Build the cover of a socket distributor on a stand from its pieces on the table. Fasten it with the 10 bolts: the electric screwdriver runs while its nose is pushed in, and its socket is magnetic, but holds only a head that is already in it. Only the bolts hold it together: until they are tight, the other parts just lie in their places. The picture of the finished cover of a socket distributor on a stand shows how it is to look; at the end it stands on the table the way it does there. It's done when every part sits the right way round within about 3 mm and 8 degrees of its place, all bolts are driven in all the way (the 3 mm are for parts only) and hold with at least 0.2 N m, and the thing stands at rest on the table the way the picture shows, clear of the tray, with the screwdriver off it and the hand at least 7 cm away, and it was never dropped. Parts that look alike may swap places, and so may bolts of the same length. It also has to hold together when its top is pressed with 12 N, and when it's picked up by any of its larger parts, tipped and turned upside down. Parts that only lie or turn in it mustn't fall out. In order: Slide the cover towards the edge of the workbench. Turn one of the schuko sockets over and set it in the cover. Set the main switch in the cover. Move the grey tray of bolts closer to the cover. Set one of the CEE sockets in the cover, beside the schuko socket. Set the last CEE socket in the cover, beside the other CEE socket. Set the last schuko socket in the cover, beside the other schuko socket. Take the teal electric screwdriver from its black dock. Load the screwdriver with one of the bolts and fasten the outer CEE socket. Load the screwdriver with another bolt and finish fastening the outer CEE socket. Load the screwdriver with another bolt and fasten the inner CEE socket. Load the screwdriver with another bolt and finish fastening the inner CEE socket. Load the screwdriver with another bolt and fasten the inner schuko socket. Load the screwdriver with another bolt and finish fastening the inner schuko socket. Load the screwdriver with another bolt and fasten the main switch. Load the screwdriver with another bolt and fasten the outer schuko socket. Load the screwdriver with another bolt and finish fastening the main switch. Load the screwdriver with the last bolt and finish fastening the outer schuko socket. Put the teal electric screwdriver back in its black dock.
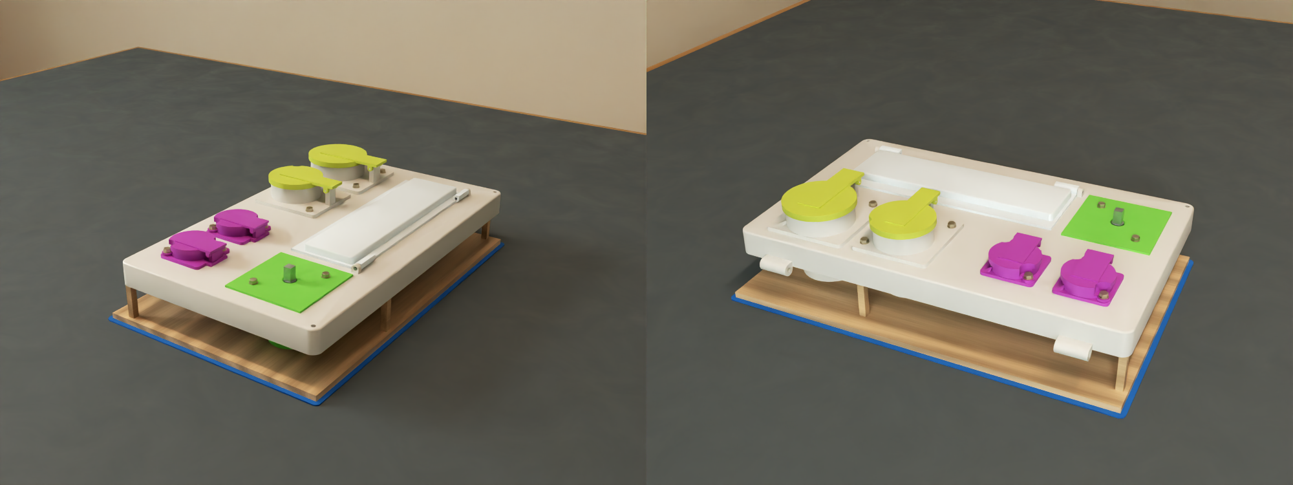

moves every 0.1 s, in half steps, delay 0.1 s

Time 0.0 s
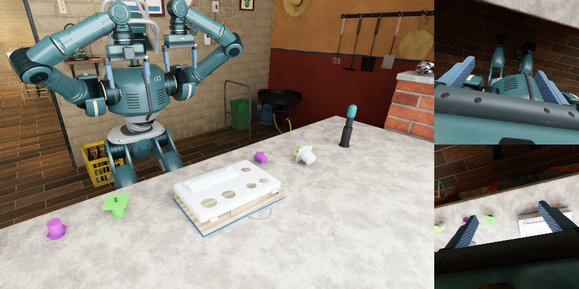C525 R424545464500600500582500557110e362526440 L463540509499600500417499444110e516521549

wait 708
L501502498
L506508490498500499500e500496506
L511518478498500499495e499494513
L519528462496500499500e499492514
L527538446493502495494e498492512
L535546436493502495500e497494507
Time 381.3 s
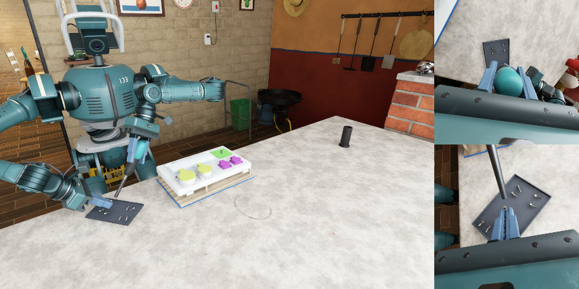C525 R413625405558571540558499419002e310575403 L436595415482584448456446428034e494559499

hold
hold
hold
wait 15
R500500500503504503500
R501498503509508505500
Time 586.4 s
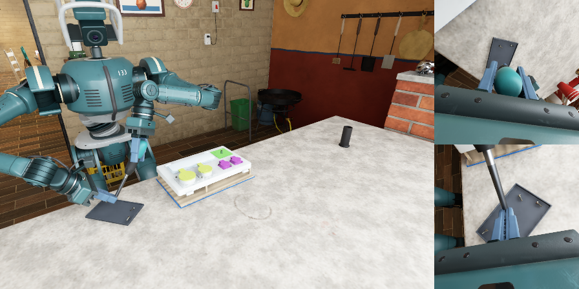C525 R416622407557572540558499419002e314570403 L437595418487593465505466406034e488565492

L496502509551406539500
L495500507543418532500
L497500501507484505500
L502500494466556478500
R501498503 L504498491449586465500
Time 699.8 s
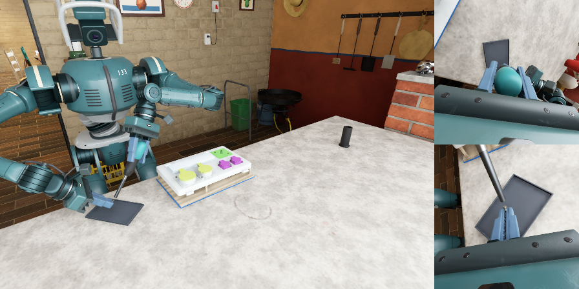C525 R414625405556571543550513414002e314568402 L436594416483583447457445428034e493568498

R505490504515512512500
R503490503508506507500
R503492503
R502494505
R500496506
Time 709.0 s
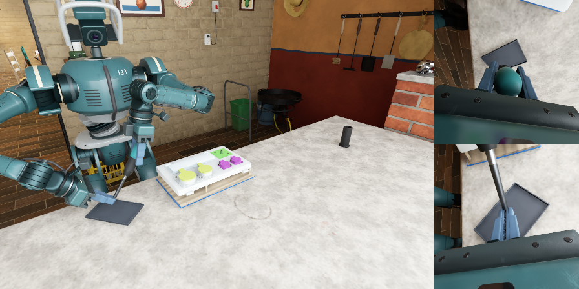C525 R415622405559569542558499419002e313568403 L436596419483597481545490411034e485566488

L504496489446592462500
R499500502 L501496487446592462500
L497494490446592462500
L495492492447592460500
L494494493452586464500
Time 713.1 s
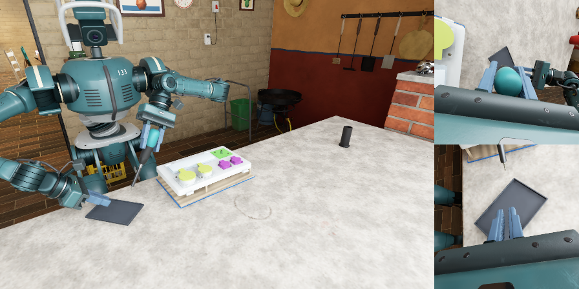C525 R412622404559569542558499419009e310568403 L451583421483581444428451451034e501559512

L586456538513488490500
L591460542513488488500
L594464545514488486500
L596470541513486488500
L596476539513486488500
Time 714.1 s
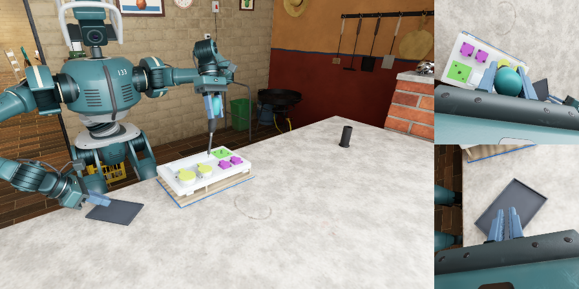C525 R412622404559569542558500419009e311568403 L503568444516593467435484426034e506548531

L590522544513488488500
L578528537511490489500
L559532529507492492500
L532530517504494495500
L510526506
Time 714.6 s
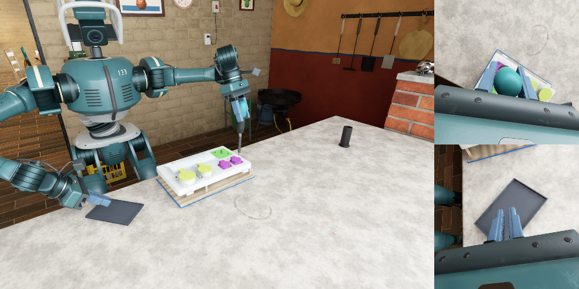C525 R412622404559569542558500419009e311568403 L524576454528594478442498419034e507550537

L502514501
hold
hold
L498498499
hold
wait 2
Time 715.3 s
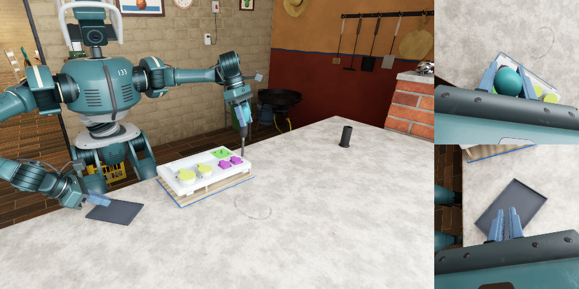C525 R412622404559569542558500419009e311568403 L525579454528594479443499418034e507551538

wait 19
L499502502
L499510504
L499514504
L497514501
L497508501
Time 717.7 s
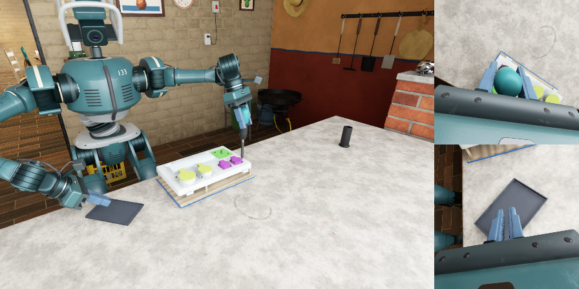C525 R412622404559569542558500419009e311568403 L524582455528594479443499418034e507552539

hold
hold
hold
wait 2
L498500499
L498504499
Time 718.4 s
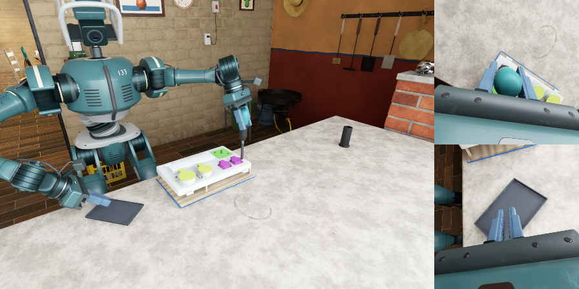C525 R412622404559569542558500419009e311568403 L524582455528594479443499418034e507552539

L500508500
L500510500
L500508500
hold
hold
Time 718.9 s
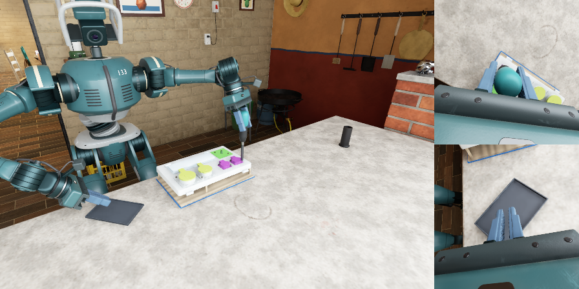C525 R412622404559569542558499419009e311568403 L524583455529594479443499418034e507553539

hold
hold
L500508500
L500510500
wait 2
L500510500
hold
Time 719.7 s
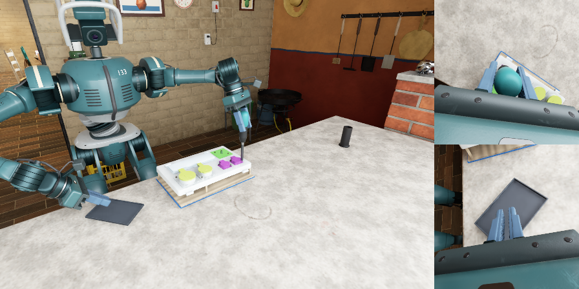C525 R412622404559569542558499419009e311568403 L524584455529594479443499418034e507553539

hold
L500510500
hold
hold
L500510500
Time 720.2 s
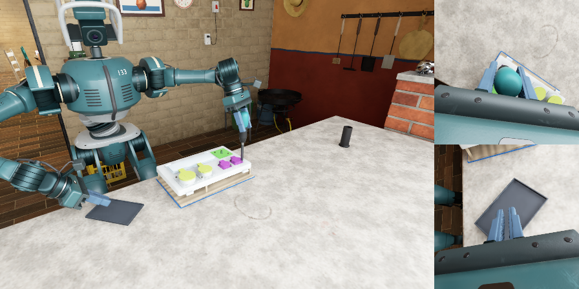C525 R412622404559569542558499419009e311568403 L524584455529593479443499418034e507553539

hold
L500510500
hold
L500512500
hold
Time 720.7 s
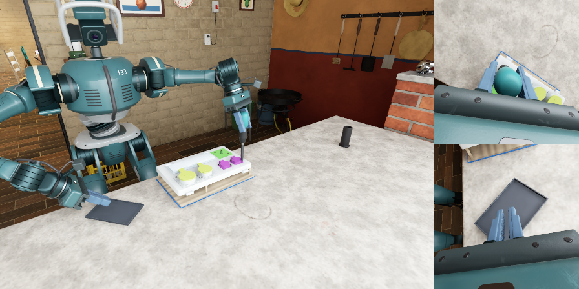C525 R412622404559569542558499419009e311568403 L524584455529593479443499418034e507553539

hold
hold
hold
hold
hold
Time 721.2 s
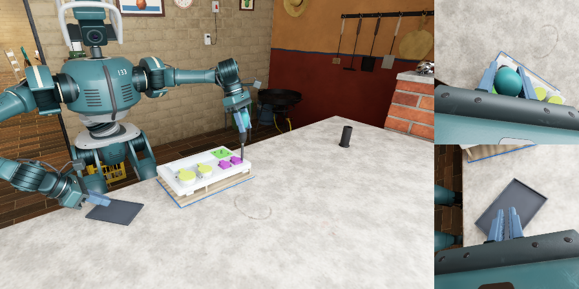C525 R412622404559569542558499419009e311568403 L524584455529593479443499418034e507553539

hold
L500512500
hold
hold
hold
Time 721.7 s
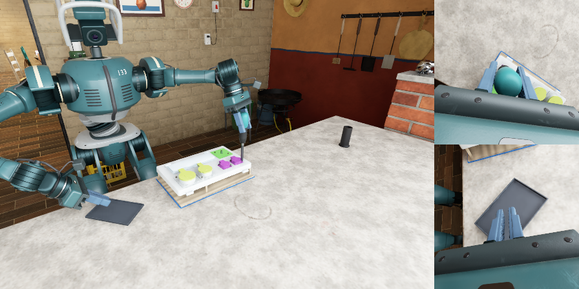C525 R412622404559569542558499419009e311568403 L524585455529593479443499418034e507553539

hold
hold
hold
hold
L500512500
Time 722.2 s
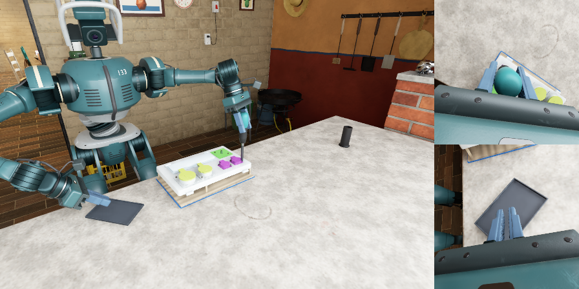C525 R412622404559569542558499419009e311568403 L524585455529593479443499418034e507553539

hold
hold
hold
hold
hold
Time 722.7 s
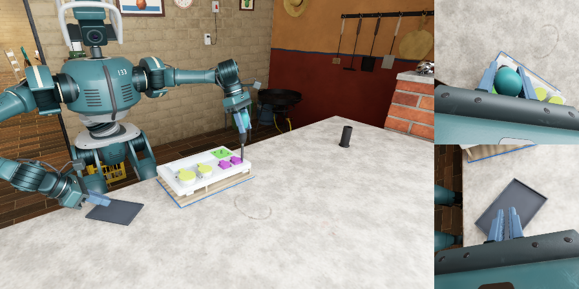C525 R412622404559569542558499419009e311568403 L524585455529593479443499418034e507554539

hold
hold
hold
L500512500
L498512499502502501500
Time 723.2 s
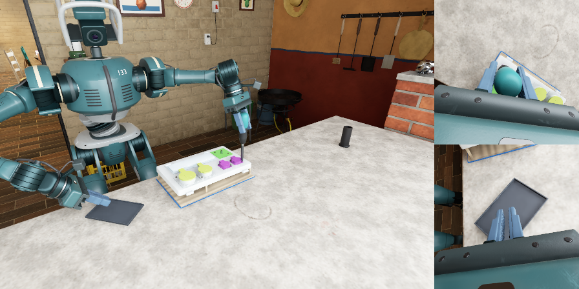C525 R412622404559569542558499419009e311568403 L524585455529593479443499418034e507554539

hold
L500510500
hold
hold
L500512500
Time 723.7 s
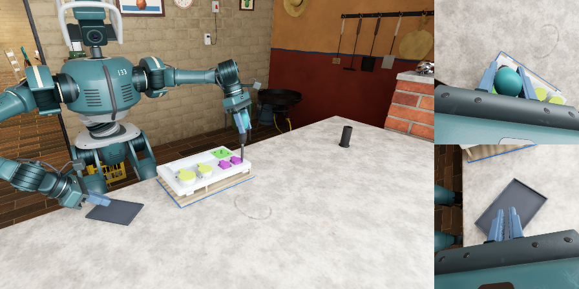C525 R412622404559569542558499419009e311568403 L524585455529593479442499418034e507554539

hold
hold
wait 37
L500510500
R500490500 L500498500
R502478501 L500484500
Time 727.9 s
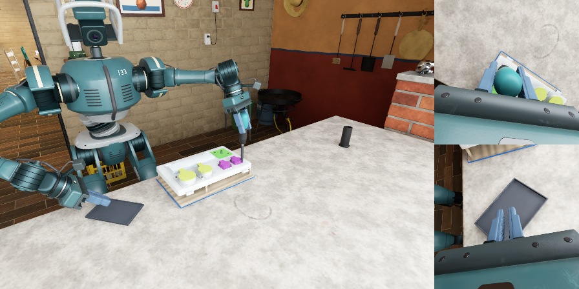C525 R412621404559569542558500419009e310567403 L524584455529594479442500418034e507553539

R502458501 L509464499
R499438502 L520436497500498500500
R499422502 L548438493500496500500
R502412501 L576454487500496500500
R502408501e497462497 L593462482500494500500
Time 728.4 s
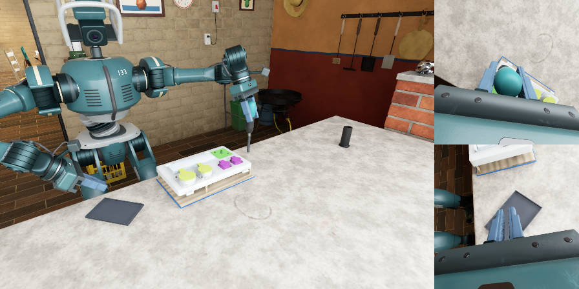C525 R412603404559569542558499419009e309561403 L535572453528594480444499417034e506548533

R503408499 L598460480501494498500
R503418499 L590462483501494498500
R502430501 L578468487499496497500
R500448500 L559478491500496496500
R498464499 L539484494
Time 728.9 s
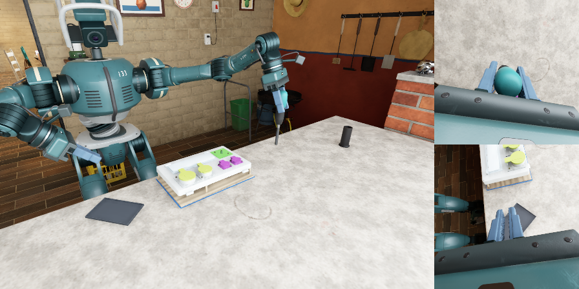C525 R413582404559569542558499419009e309553402 L557564449529594482448500415034e502541517

R498480499 L520490497
hold
hold
hold
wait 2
B500502500
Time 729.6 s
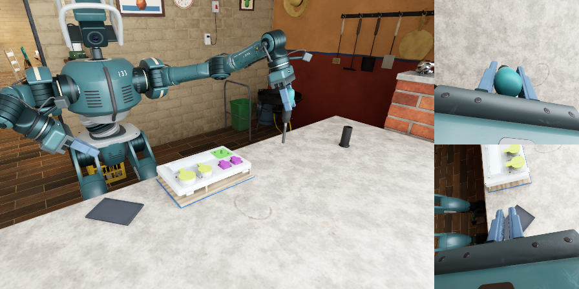C525 R413579404559569542558500419009e309553402 L560563448530594482448500414034e501540515

B500504500
L500498500 B500507500
B500510500
B500514500
B500516500
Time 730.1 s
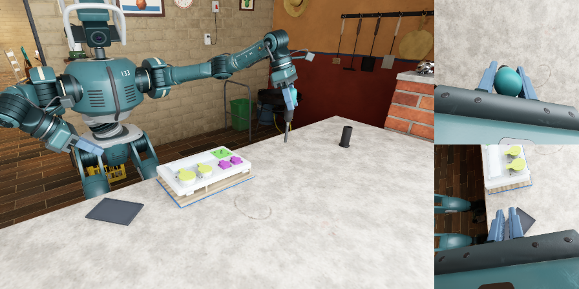C525 R416579406559569542558500419009e313553405 L564563451530594482448500414034e505540517

B500518500
B499521500
B499523500
B500526500
B500528500
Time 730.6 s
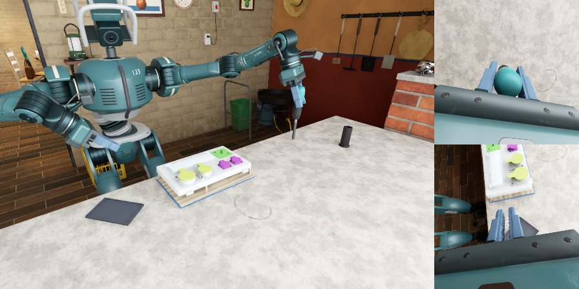C525 R426579414559569542558500419009e323553412 L574563458530594482448500414034e515540524

B500529500
B499531500
B499533500
B500534500
B500536500
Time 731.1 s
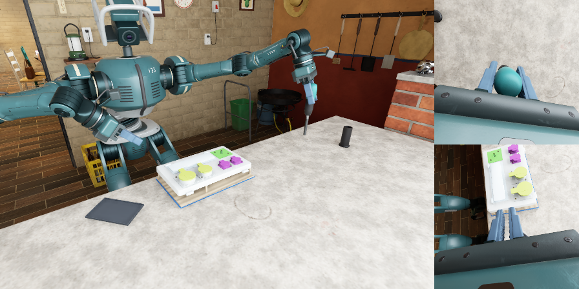C525 R441579424559569542558499419009e338553422 L588563468530594482448500414034e529540535

B499537500
B499537500
B500538500
B500538500
B499539500
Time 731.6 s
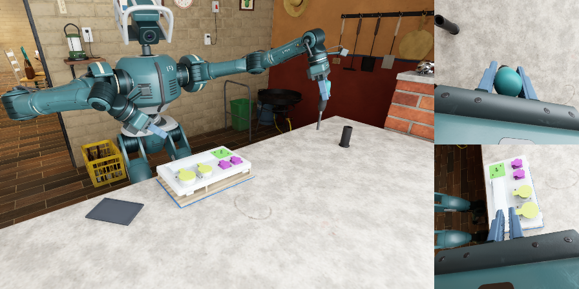C525 R458579436559569542558500419009e355553435 L605563480530594482448500414034e546540547

B499539500
B499538500
B500537501
B500537501
B500536500
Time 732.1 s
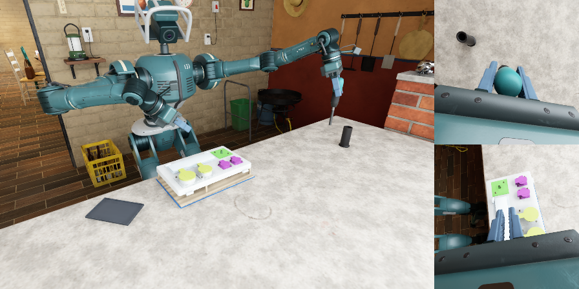C525 R476579448559569542558500419009e372553447 L623563493530594482449500414034e564540559

B499535500
B499534500
B500532500
B500530500
B499529500
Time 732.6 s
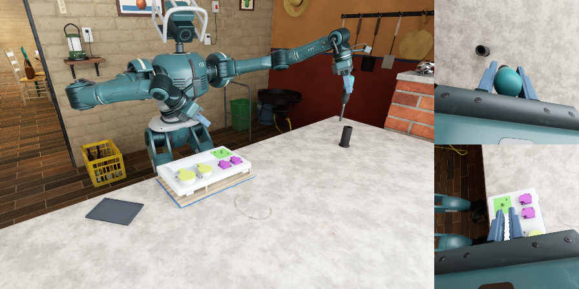C525 R491579459559569542558500419009e387553457 L638563504530594482449500414034e579540570

B499527500
B500524500
B500522500
B500520500
B500517500
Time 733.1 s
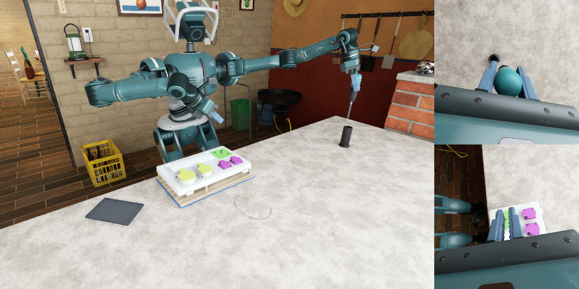C525 R502579467559569542558500419009e398553465 L649563511530594482449500414034e590540578

R500500500 B500514500
B500512500
B500509500
B500506500
hold
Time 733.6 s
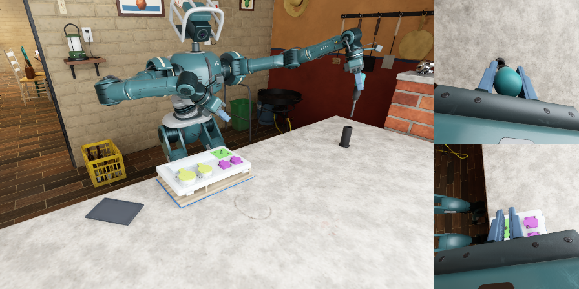C525 R507579470559569542558500419009e403553469 L654563515530594482449500414034e594540581

hold
hold
hold
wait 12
L499504502
L501518503
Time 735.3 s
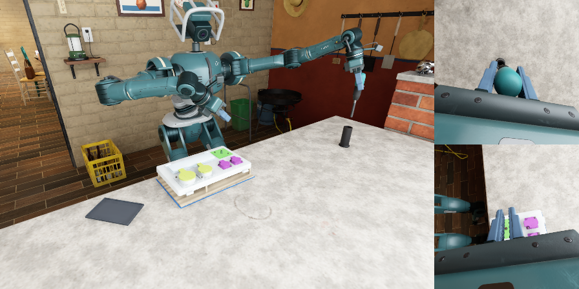C525 R507579470559569542558500419009e403553469 L654563515530594482449500414034e595540582

L502536505
L505554510
L503562508497500501500
L500560504
L499556504
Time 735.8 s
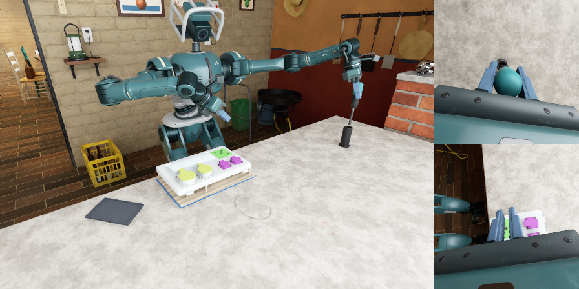C525 R507579470559569542558500419009e403553469 L655576516530594481449499414034e598548588

L499554502
L500556500
L498556499
L497548501
L499534502
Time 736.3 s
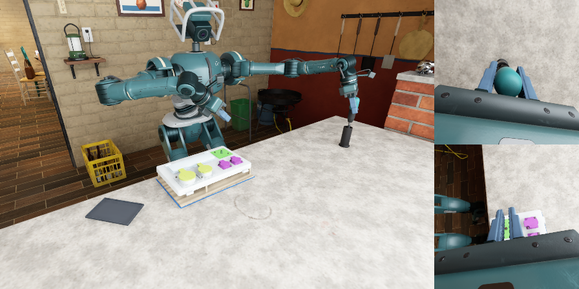C525 R507579470559569542558500419009e403553469 L654592516530594481449499414034e599556591

L500522500
L501516498
L500512500
L501512498
L501510498
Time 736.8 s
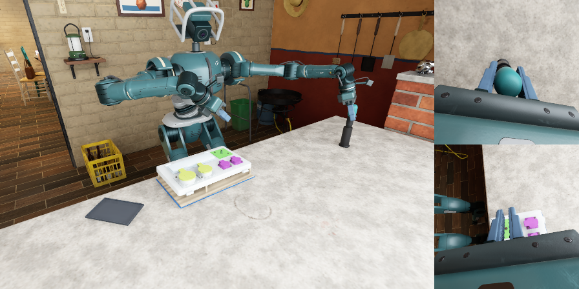C525 R506579470559569542558499419009e403553469 L654598517529594482449499414034e599557591

hold
hold
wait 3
L501508496501500498516
hold
L503506499498500499500
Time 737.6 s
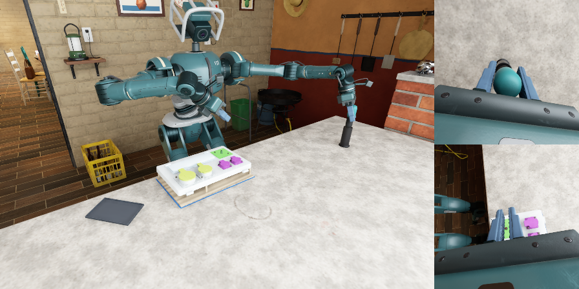C525 R507579470559569542558500419009e403553469 L654599516530594482449500414046e599558591

L502500501
L499496502
L495486502
L492472505
L486454509
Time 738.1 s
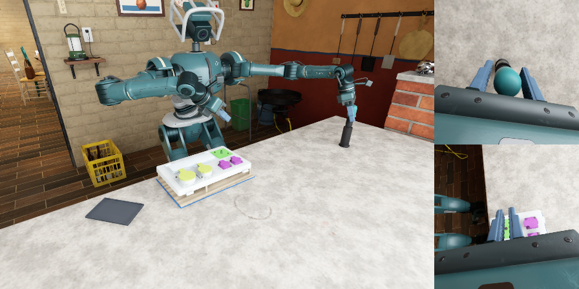C525 R507579470559569542558500419009e403553469 L653596517530593481449499414050e599557592

L480440514
L479436515
L482442512
L486456508
L490472505
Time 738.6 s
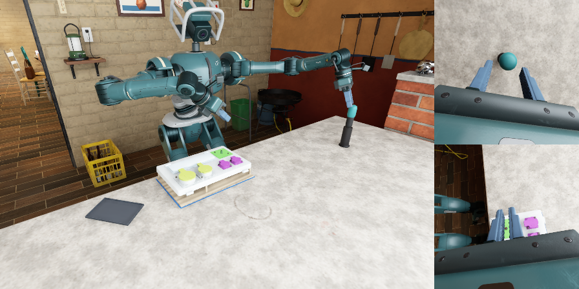C525 R507579470559569542558500419009e403553469 L648581520530593481449499414050e600551596

L495486502
hold
hold
hold
hold
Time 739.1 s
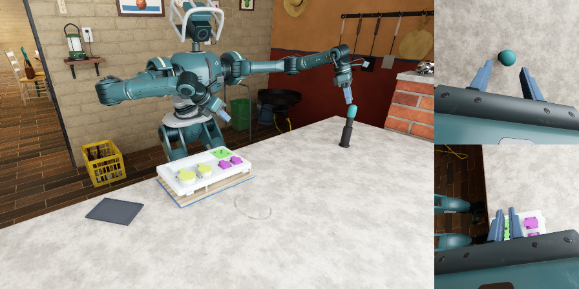C525 R507579470559569542558500419009e403553469 L648579521530594481449499414050e599551596

hold
hold
hold
hold
hold
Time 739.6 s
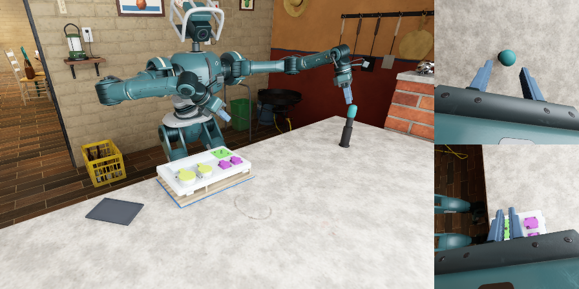C525 R507579470559569542558500419009e403553469 L648579521530594481449499414050e599551596

done
